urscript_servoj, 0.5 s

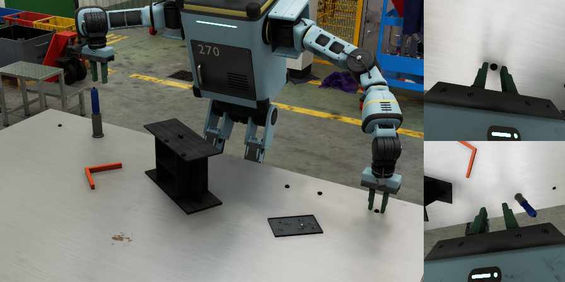R joints 98 56 -70 107 89 -103 50, 459 -299 296, 0 0 -100, 0 -100 0, 34. L joints 87 73 -118 51 119 -51 -31, 345 713 16, 0 0 -100, 0 -100 0, 28. Torso joints 476. Base. Camera 1942 1029 966, -78 -45 -42, -50 86 1
servoj([1.7065, 0.9718, -1.2195, 1.8725, 1.5474, -1.8023, 0.8784]) # right
rq_move(176) # right
servoj([1.5259, 1.2790, -2.0539, 0.8933, 2.0741, -0.8982, -0.5410]) # left
rq_move(190) # left
set_torso([0.476])
set_base([0.000, 0.000, 0.0000])

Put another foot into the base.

servoj([1.7068, 0.9706, -1.2197, 1.8719, 1.5472, -1.8027, 0.8789]) # right
servoj([1.5031, 1.2655, -2.0489, 0.8745, 2.0889, -0.8852, -0.5499]) # left
